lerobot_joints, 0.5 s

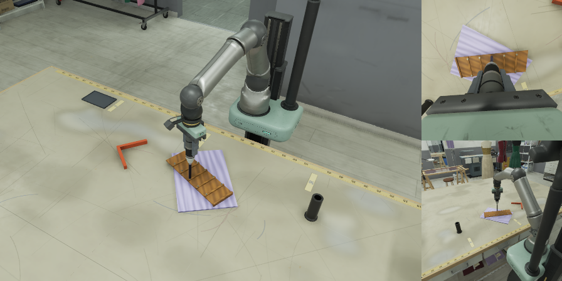R joints -10 31 -19 82 11 68 12, 610 -30 177, 0 0 -100, -38 -93 0, 36. Torso joints 405. Base. Camera 1444 443 1030, -69 -33 -65, -47 88 5
{"j1.pos": -9.9, "j2.pos": 31.3, "j3.pos": -19.2, "j4.pos": 82.5, "j5.pos": 10.6, "j6.pos": 67.8, "j7.pos": 11.7, "grip.pos": 33, "t1.pos": 405.3, "forward.pos": 0.0, "left.pos": 0.0, "turn_left.pos": 0.0}

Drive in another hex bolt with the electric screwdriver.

{"j1.pos": -9.9, "j2.pos": 31.5, "j3.pos": -19.2, "j4.pos": 82.7, "j5.pos": 10.6, "j6.pos": 67.5, "j7.pos": 11.7, "grip.pos": 0, "t1.pos": 405.1, "forward.pos": 0.0, "left.pos": 0.0, "turn_left.pos": 0.0}
